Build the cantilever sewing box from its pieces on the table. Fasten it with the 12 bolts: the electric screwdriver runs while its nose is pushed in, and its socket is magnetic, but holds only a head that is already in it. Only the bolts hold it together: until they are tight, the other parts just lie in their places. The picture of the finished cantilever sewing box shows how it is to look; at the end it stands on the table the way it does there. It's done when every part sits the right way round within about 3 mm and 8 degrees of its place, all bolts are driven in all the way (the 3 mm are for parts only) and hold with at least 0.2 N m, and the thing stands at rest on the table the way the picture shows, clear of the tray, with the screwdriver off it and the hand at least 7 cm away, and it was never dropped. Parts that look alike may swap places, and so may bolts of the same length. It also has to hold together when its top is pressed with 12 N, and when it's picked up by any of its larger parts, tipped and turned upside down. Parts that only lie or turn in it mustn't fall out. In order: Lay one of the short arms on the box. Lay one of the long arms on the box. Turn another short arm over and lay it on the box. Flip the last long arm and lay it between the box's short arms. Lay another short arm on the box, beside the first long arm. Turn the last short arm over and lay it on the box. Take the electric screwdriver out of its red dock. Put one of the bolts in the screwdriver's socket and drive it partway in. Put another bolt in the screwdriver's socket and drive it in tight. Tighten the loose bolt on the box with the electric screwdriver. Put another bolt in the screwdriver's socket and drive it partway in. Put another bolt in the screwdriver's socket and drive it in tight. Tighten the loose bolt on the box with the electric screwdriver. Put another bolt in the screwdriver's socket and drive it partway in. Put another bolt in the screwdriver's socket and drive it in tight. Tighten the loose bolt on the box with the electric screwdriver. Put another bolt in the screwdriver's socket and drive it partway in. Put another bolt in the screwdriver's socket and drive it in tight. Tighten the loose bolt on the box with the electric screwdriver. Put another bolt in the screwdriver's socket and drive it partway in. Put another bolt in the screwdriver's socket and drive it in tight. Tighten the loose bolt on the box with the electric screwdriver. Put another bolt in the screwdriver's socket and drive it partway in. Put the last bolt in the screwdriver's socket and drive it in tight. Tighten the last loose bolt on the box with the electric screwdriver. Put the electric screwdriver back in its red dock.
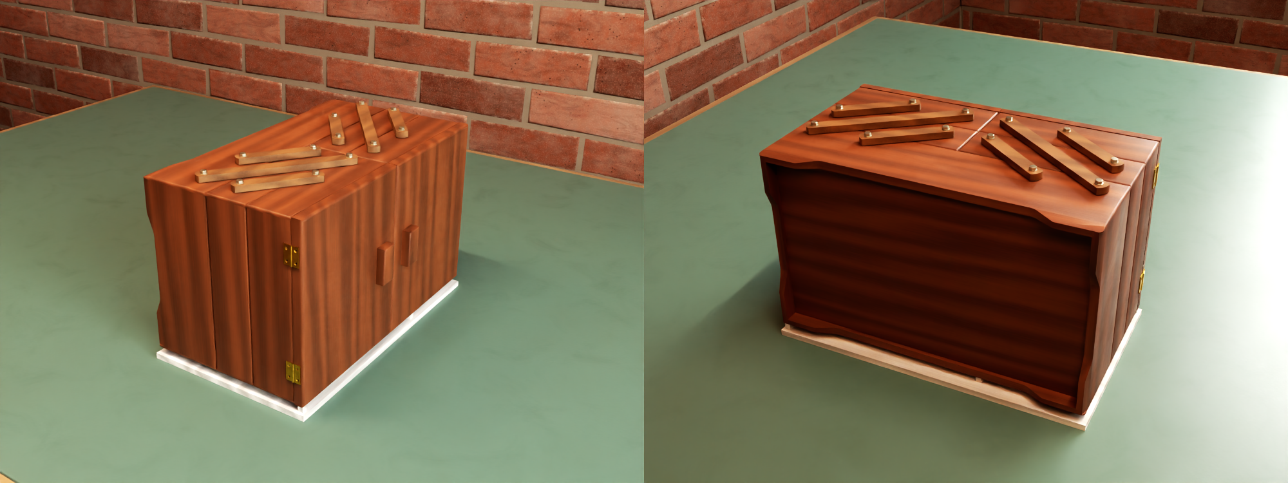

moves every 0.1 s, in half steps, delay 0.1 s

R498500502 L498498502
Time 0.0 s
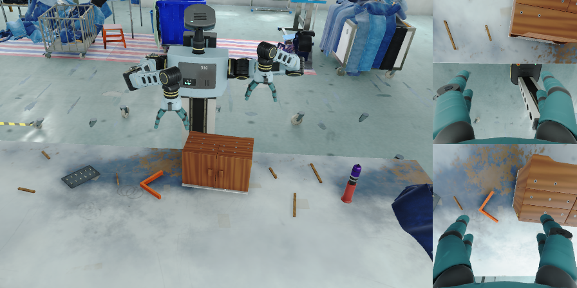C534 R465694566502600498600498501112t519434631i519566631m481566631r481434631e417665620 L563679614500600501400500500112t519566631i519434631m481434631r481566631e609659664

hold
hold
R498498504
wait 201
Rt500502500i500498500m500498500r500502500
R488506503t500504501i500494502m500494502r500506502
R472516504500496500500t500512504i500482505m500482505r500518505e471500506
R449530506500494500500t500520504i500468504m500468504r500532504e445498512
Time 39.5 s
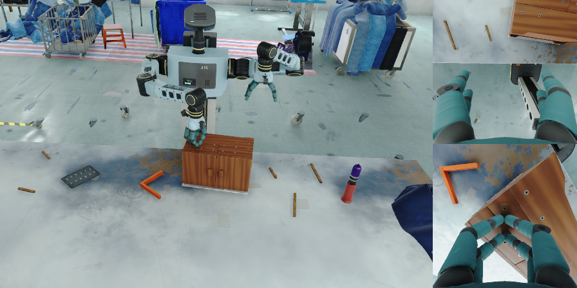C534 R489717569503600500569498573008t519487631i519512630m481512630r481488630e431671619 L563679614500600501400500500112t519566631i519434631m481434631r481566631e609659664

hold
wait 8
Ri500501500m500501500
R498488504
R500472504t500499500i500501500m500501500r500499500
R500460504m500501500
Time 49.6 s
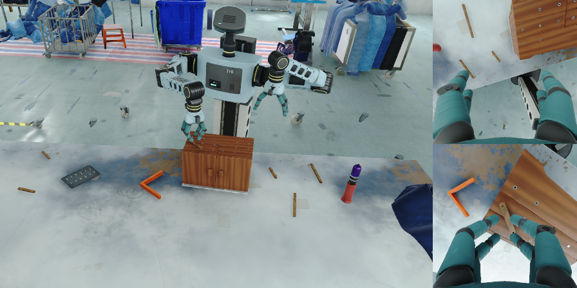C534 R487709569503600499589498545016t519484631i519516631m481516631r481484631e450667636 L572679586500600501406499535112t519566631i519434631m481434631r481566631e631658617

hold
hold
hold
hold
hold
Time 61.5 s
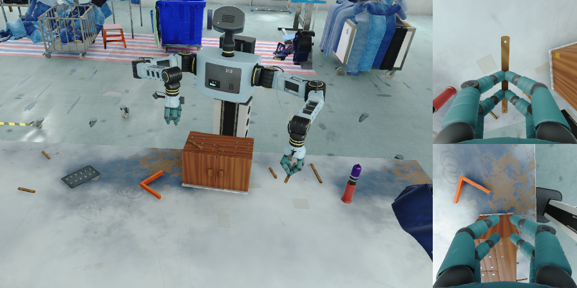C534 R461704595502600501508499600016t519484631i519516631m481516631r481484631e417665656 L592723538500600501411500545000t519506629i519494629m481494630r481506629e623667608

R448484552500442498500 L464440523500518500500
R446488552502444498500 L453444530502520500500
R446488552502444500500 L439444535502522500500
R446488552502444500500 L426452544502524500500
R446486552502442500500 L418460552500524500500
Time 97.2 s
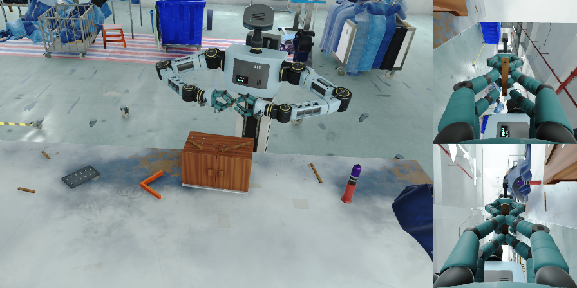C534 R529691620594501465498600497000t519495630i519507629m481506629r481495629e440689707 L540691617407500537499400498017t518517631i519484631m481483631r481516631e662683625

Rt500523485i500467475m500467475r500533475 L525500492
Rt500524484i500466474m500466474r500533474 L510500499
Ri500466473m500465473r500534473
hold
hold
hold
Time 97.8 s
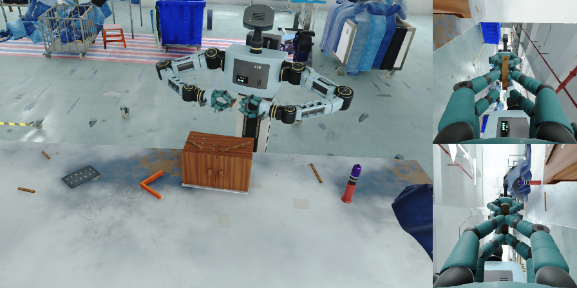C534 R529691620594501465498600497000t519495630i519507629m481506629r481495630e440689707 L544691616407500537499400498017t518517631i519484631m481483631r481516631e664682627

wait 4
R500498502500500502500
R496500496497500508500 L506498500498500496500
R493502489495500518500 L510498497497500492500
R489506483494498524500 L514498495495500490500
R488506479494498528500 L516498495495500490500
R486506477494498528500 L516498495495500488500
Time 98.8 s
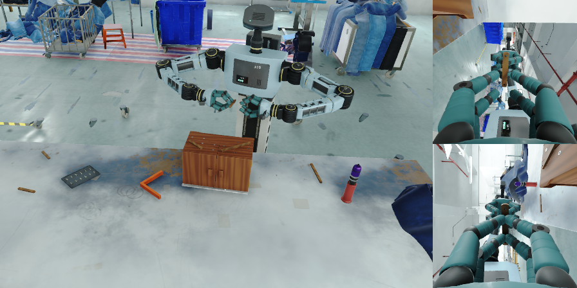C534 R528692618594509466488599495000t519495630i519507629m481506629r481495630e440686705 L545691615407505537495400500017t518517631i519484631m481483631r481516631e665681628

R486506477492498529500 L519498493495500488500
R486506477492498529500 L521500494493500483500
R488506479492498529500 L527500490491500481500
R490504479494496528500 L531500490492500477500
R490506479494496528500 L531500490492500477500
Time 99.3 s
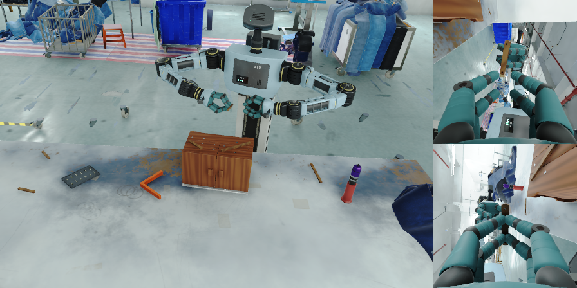C534 R525694612590527467468594489000t519495630i519507629m481506629r481495630e440681700 L550692613408517536484401505017t518517631i519483631m481483631r481516631e668677630

R490506479494494528500e506472472 L531498490492500475500
R488508479492494529500 L531498490490500475500
R488506479492494529500 L533498491490500475500
R488506479494494528500 L535500491490500475500
R488506479494494528500 L535498489490500473500
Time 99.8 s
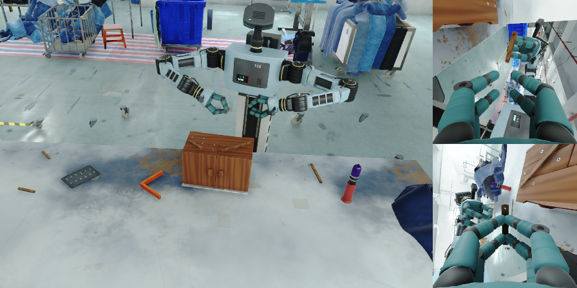C534 R523696608585543469451585482000t519495630i519507629m481506629r481495629e442676694 L556692611413535535467406511017t518517631i519483631m481483631r481517631e670673632

R488506477494494528500 L535498489488500473500
R488506477494492528500 L535498489488500471500
R488506477496492528500 L535498489488500473500
R488506479496490528500 L533498489490500473500
R488506479494490528500 L533498489490500473500
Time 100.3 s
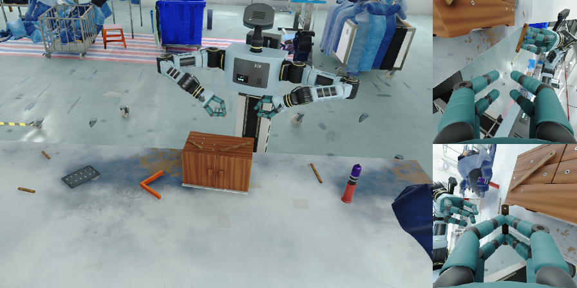C534 R520698602577558472436573476000t519495630i519507629m481506629r481495629e445672688 L564693608422554531449416518017t518517631i519483631m481483631r481517631e671671633

R488506479494490528500 L533498491490500471500
R488506479496490528500 L533498491490500471500
R488506479496490528500 L533500491488500471500m500501500
R488504479496488528500 L533500489488502473500
R488506479496488526500 L533500489488502473500
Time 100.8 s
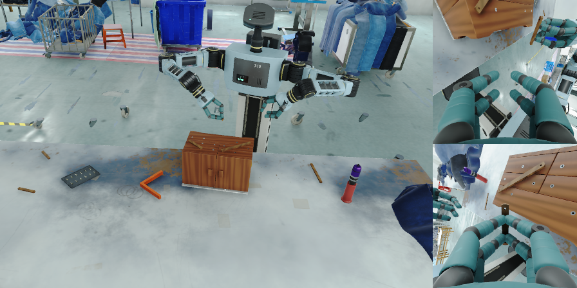C534 R517700598566571476425558468000t519495630i519507629m481506629r481495629e448668681 L572693605434570526434429524017t518517631i519483631m481483631r481517631e670669633

R490506479498488526500 L535498491490500473500
R490506479498488526500 L535498491490500471500
R490506479498488526500 L535498491490500471500
R490506479498486526500 L533500491488500471500
R488506479498486526500 L533500491488500473500
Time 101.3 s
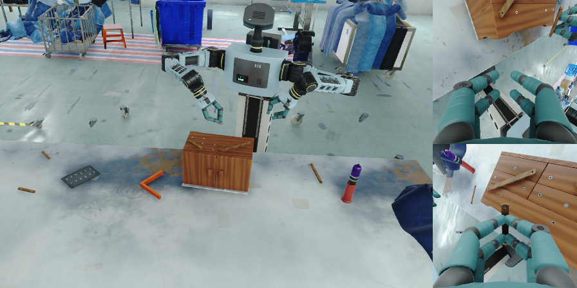C534 R515702593554582480419543460000t519495630i519507629m481506629r481495629e454665674 L579693602449584521421445529017t518517631i519483631m481484631r481517631e669667631

R488506477500486526500e539476467 L533502491488500473500
R490506477500486526500 L533500491490500473500e489486493
R490506477500486526500 L533500491490500471500
R488504479500484526500 L533498489490500471500
R488506479500484526500 L531500490490500473500
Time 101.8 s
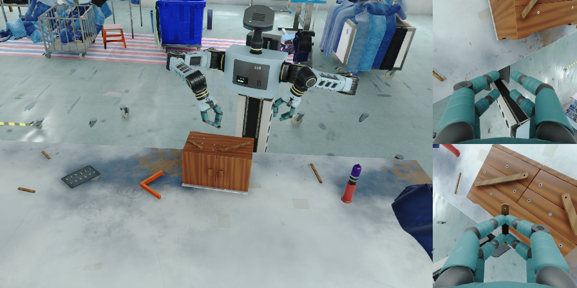C534 R512704587540591485418528451000t519495630i519507629m481506629r481495629e462661667 L587694599467593514412464532017t518517631i519483631m481484631r481517631e667665630

R486508479502484524500 L529502490490500475500
R488508479502484524500 L527502490490500477500
R488508479502484524500 L525500490492500477500
R488508479502484524500 L525498492492500479500
R490508479502484524500 L525498494492500479500
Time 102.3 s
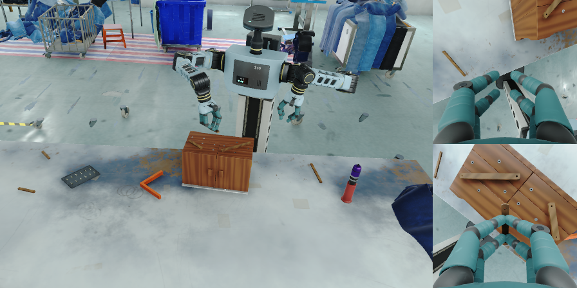C534 R509706583525597491420515441000t519495630i519507629m481506629r481495629e471659661 L594695596484598508408482534017t518517631i519483631m481484631r481517631e665663629

R489508481504484524500 L520500496493500481500
R489508483504484524500 L516500497495500486500
R491512485504484524500 L512500497495500488500
R493514487504484522500 L512500499495502490500
R494518494506484523500 L510500499495502490500
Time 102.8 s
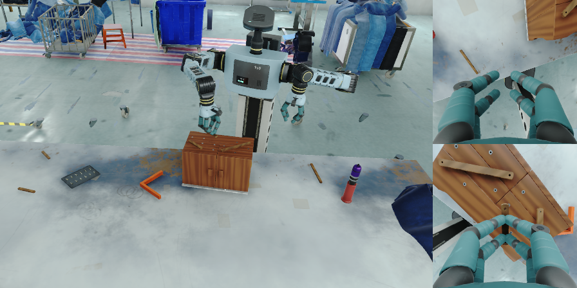C534 R506708578509600496427504432000t519495630i519507629m481506629r481495629e483659655 L598695595495600503406494534017t518517631i519483631m481484631r481517631e665662628

R496518498506484521500 L510500499497500490500
hold
R500506502501494508500
L500498502
hold
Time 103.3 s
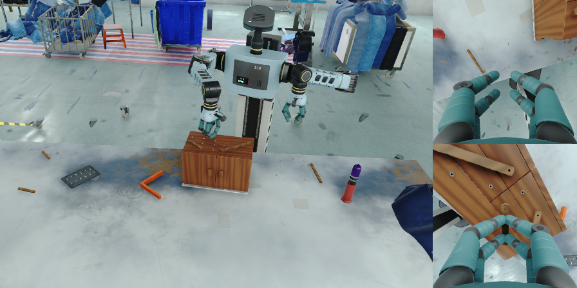C534 R506711577498600500432499426000t519495630i519507629m481506629r481495629e489660653 L600695594500600502406499535017t518517631i519483631m481484631r481517631e664662628

hold
hold
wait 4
R498506506
R498518506500502500500
R500526506
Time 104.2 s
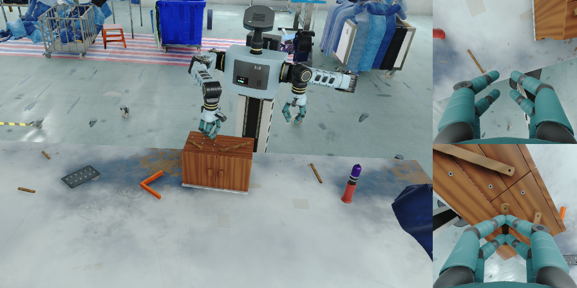C534 R506712577497600500432498426000t519495630i519507629m481506629r481495629e489661653 L600695594500600502406500535017t518517631i519483631m481484631r481517631e664662628

R500526506
R500520506
hold
hold
hold
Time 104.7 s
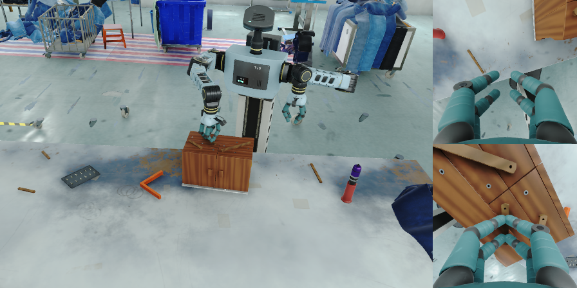C534 R506716578497600500432498427000t519495630i519507629m481506629r481495629e488662653 L600695594500600502406500535017t518517631i519483631m481484631r481517631e664662628

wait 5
R498500504
R498502504
hold
R498502504
hold
hold
Ri500466474m500466473
Rt500517489i500474482m500474482r500525482
Rt500502497i500492495m500492495r500507495
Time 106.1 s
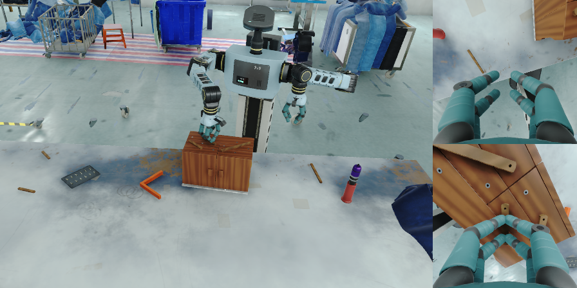C534 R506717577497600500432498427000t519495630i519507629m481506629r481495629e488663653 L600695594500600502406500535017t518517631i519483631m481484631r481517631e664662628

Rt500491501i500507501m500507501r500492501
Rt500490502i500509502m500509502r500490502
hold
hold
hold
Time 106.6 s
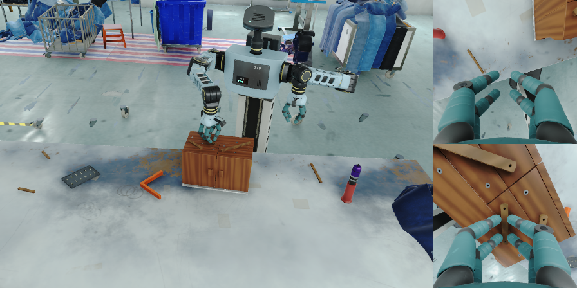C534 R506717577497600500432498427013t519485631i519514631m481514631r481486631e488663653 L600695594500600502406500535017t518517631i519483631m481484631r481517631e664662628

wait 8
R500490502i500501500m500501500r500499500
R500476502
R500462502t500499500i500501500m500501500r500499500
R498456504i500501500m500501500r500499500
R498462504
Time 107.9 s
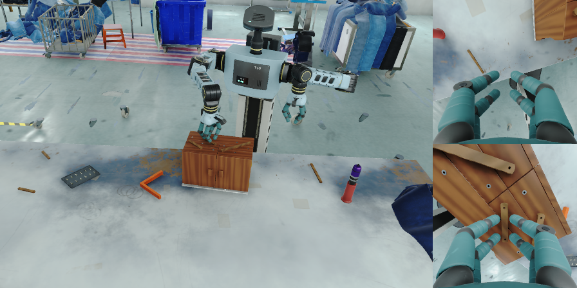C534 R506713577497600500432498427015t519484631i519516631m481516631r481484631e489661653 L600695594500600502406500535017t518517631i519483631m481484631r481517631e664662628

R498476504
hold
hold
hold
hold
hold
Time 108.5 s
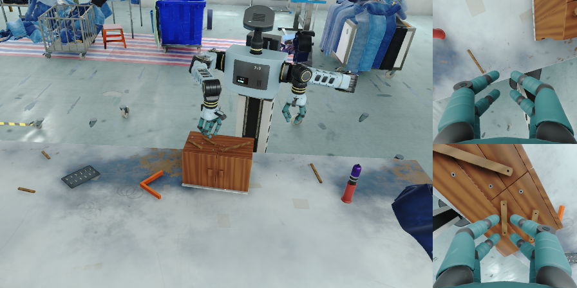C534 R505709577497600500432498427016t519484631i519516631m481516631r481483631e490660653 L600695594500600502406500535017t518517631i519483631m481484631r481517631e664662628

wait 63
B499502502
B497511513
B493524529
B489536542
B486541548
B487539545
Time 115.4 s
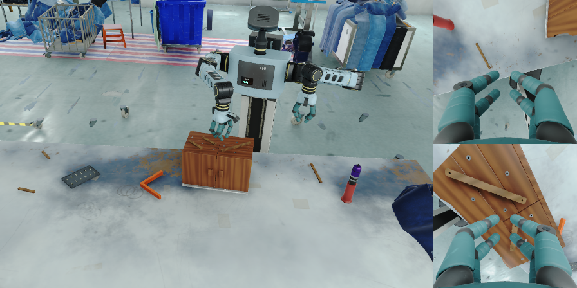C534 R530709571498600500439499421016t519484631i519516631m481516631r481483631e512660644 L622695597500600502403500526017t518517631i519483631m481484631r481517631e688662639

B491529533
B496514517
B498509512
B498519522
B496533537
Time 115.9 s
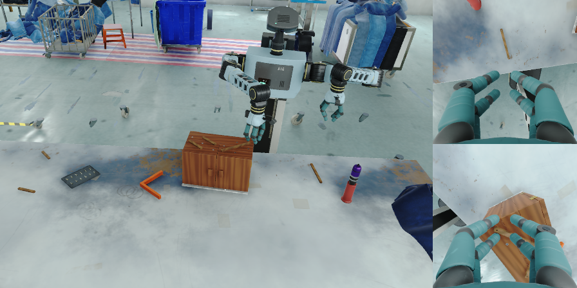C534 R555709567498600500447499415016t519484631i519516631m481516631r481483631e530660638 L644695602501600502401500516017t518517631i519483631m481484631r481517631e705662648

B495541546
B495541547
B496533538
B497519522
hold
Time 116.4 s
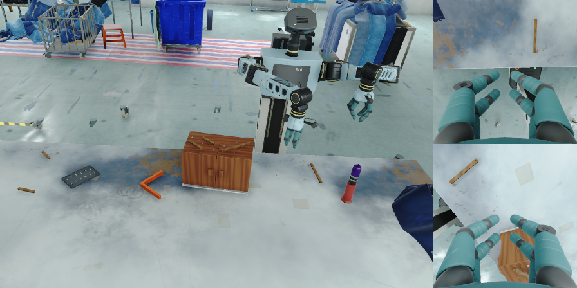C534 R601709564496600499461498408016t519484631i519516631m481516631r481483631e559660630 L684696612498600501400498501017t518517631i519483631m481484631r481517631e732662665

hold
hold
hold
hold
hold
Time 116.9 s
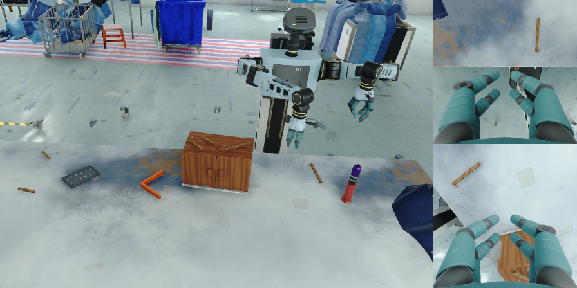C534 R599709564497600499461498408016t519484631i519516631m481516631r481483631e560660630 L682695612500600502400500501017t518517631i519483631m481484631r481517631e732662666

hold
hold
hold
hold
hold
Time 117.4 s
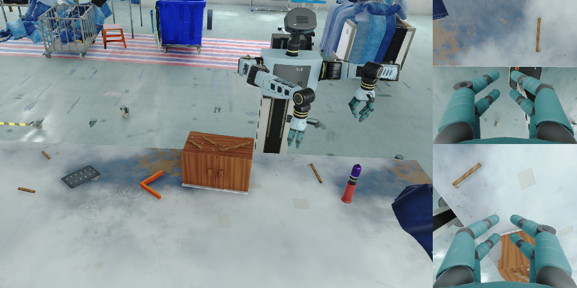C534 R599709564498600499461498408016t519484631i519516631m481516631r481483631e559660630 L682695612500600502400500501017t518517631i519483631m481484631r481517631e732662665

hold
hold
hold
hold
hold
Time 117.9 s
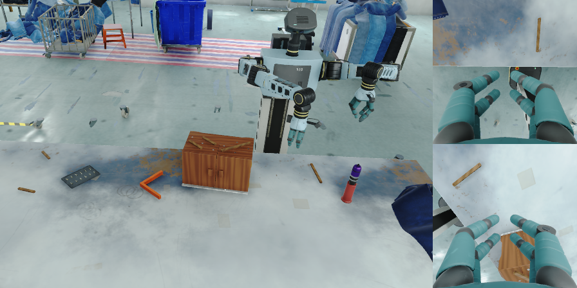C534 R599709564497600499461498408016t519484631i519516631m481516631r481483631e559660630 L683695612500600502400500501017t518517631i519483631m481484631r481517631e731662665

L492508499
L481522492
L465546483500498500500
L452568476500496500500
L442582469500494500500
L436590467
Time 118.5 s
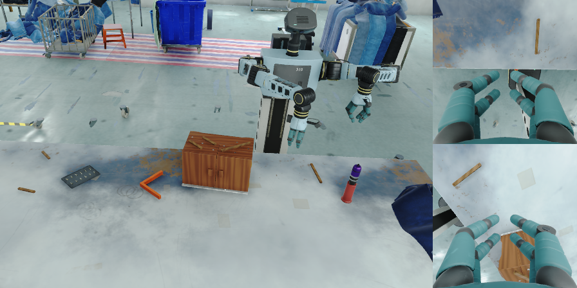C534 R599709564497600499461498408016t519484631i519516631m481516631r481483631e559660630 L677703609500600502400500499017t518517631i519483631m481484631r481517631e729663660

L433596465498494500500
L429600462
L429600462498494502500e453518440
L429600462498494502500
L431600462
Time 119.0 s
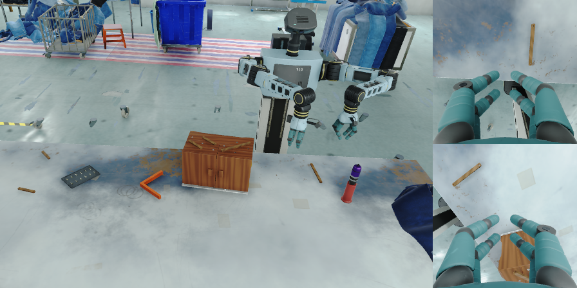C534 R600709564497600499461498408016t519484631i519516631m481516631r481483631e560660630 L663724600500600503400500495017t518517631i519483631m481484631r481517631e720667647

L433600463496494500500
L433600463
L431600460496494502500
L435598465
L440594469498496502500
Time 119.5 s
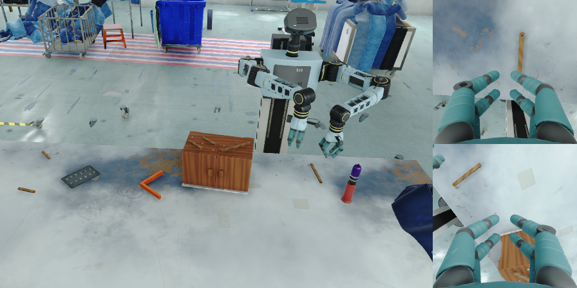C534 R599709564497600499461498408016t519484631i519516631m481516631r481483631e560660630 L649745592500600502400500491017t518517631i519483631m481484631r481517631e706675636

L456582478
L471564488496496500500
L486542495496498500500
L494522500
hold
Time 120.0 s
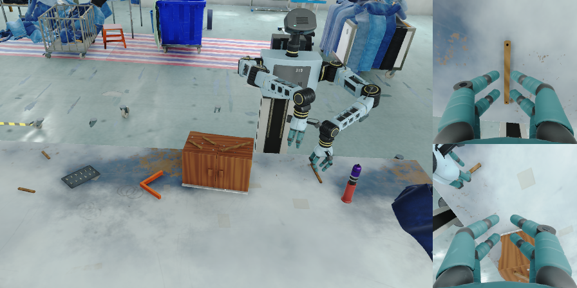C534 R599709564497600499461498408016t519484631i519516631m481516631r481483631e560660630 L642760588500600502401500489017t518517631i519483631m481484631r481517631e699681632

hold
hold
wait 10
L498502502
L495512508
L493522511
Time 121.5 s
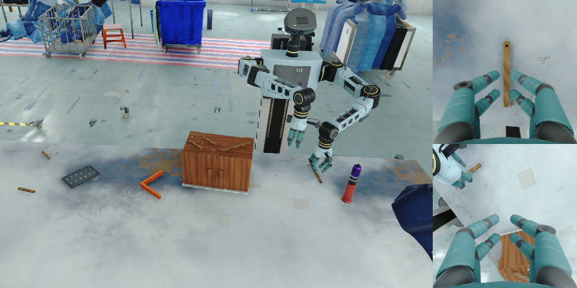C534 R599709564497600499461498408016t519484631i519516631m481516631r481483631e560660630 L642761588500600501401500489017t518517631i519483631m481484631r481517631e699682632

L493526511
L495524508
L498516504
hold
hold
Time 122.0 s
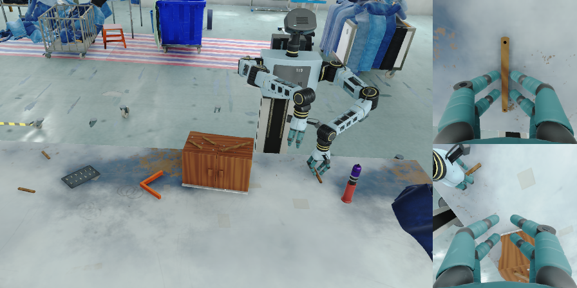C534 R599709564497600499461498408016t519484631i519516631m481516631r481483631e560660630 L641766589500600501401500489017t518517631i519483631m481484631r481517631e698684632

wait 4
L500500502
L500502504t500498499i500501500m500501500
Lt500494499i500504500m500504500r500496500
Lt500495500
Lt500496500i500504500m500504500r500496500
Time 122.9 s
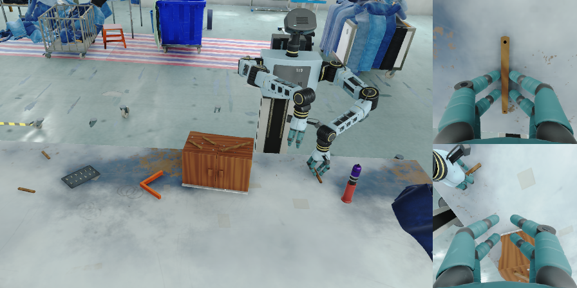C534 R599709564497600499461498408016t519484631i519516631m481516631r481483631e560660630 L641766589500600501401500489010t518512631i519486631m481486631r481514631e698684632

Lt500496500i500504500m500505500r500496500
Lt500501500i500504500r500496500
Lt500501500i500499500m500499500r500496500
Lt500499499i500501499m500502499r500499499
Lt500493498i500509496m500509496r500492497
hold
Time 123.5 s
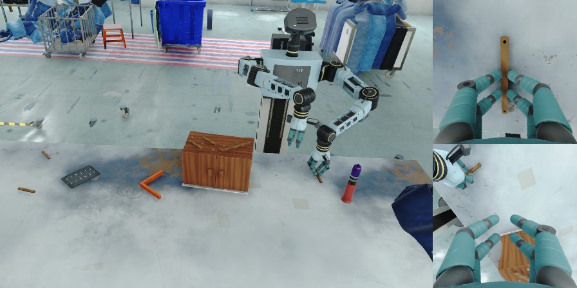C534 R599709564497600499461498408016t519484631i519516631m481516631r481483631e560660630 L641766589500600501401500489005t518510630i519489630m481489631r481510630e698684632

hold
Lt500497499i500505498m500506498r500495498
Lt500496499i500506498m500507498r500494498
Lt500496498i500508497m500508497r500493497
Lt500495498i500509496m500509496r500492496
Lt500495497i500510495m500510495r500491495
Lt500494497i500511495m500511494r500490495
Lt500493497i500512494m500513494r500489494
Li500513493m500514493r500487493
L498500502t500492496i500514493m500515492r500486493
L498496502t500491495i500515492m500516491r500485492
L500492502t500490495i500516491m500517491r500484491
L500488502t500489495i500518491m500518490r500483491
